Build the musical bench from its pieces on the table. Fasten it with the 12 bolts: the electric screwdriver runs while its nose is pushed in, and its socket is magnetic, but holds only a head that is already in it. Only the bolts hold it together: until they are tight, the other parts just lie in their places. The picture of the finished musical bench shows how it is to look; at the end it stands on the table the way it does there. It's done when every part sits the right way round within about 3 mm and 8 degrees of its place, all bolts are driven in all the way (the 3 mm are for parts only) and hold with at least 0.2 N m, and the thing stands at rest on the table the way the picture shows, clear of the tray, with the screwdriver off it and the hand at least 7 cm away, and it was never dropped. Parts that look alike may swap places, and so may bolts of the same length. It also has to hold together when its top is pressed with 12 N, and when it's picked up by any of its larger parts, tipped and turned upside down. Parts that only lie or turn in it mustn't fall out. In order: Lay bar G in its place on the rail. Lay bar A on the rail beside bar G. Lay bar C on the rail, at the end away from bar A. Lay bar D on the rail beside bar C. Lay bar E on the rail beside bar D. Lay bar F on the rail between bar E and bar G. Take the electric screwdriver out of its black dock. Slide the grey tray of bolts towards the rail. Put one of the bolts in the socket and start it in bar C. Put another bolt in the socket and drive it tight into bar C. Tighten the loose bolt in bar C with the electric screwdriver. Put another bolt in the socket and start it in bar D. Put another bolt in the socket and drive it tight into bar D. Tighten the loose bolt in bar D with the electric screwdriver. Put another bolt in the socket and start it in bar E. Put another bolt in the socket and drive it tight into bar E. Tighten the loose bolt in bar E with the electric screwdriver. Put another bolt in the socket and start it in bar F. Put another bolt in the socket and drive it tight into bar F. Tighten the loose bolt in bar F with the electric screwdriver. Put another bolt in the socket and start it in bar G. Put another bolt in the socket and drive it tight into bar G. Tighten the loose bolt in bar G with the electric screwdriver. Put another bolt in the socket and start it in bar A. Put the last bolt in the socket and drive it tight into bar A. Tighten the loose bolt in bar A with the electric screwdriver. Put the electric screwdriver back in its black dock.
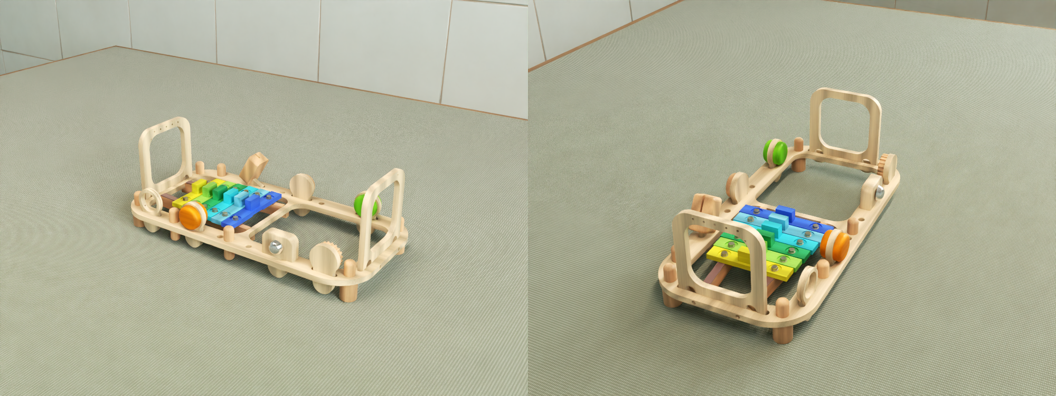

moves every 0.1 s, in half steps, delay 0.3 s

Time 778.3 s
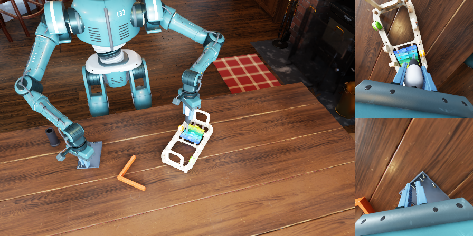C546 R404768424498600497412500547012e347699472 L515737471499600499445500583034e546681541

R506504509
R506504509
R508504509
R506506509
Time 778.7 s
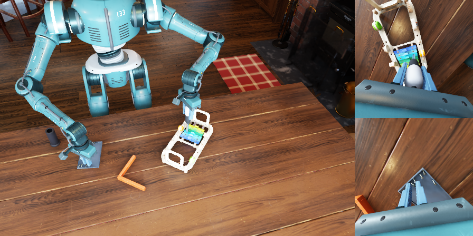C546 R405769426498600497412500547012e347699473 L515737471499600499445500583034e546681541

R503508506
R500510502
R502510500
R502510498
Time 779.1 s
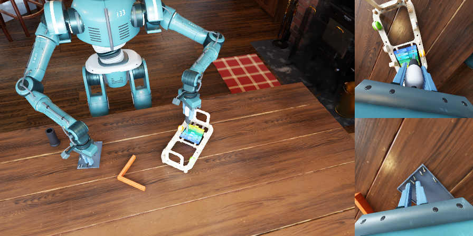C546 R406770428498600497412500547012e347700473 L515737471499600499445500583034e546681541

R500510498
R500510500
R500500500
hold
